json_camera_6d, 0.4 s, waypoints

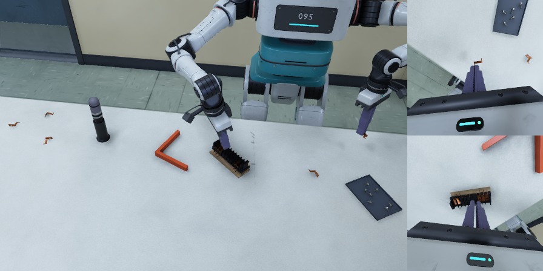R 71 27 1233, 24 63 74, -37 -65 66, 6. L 539 -17 1278, -2 78 63, -77 39 -51, 1. Base. Camera 961, 0 -71 -70
{"right": {"position": [0.071, 0.027, 1.233], "rotation": [-0.900, 0.430, -0.074, -0.366, -0.652, 0.664], "gripper": 0.006}, "left": {"position": [0.539, -0.017, 1.278], "rotation": [0.640, 0.492, -0.591, -0.768, 0.387, -0.509], "gripper": 0.001}, "base": [0.000, 0.000, 0.000]}

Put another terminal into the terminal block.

{"right": {"position": [0.121, 0.003, 1.233], "rotation": [-0.854, 0.322, 0.408, -0.049, -0.832, 0.553], "gripper": 0.012}, "left": {"position": [0.487, -0.017, 1.262], "rotation": [0.071, 0.530, -0.845, -0.996, -0.007, -0.087], "gripper": 0.000}, "base": [0.000, 0.000, 0.000]}
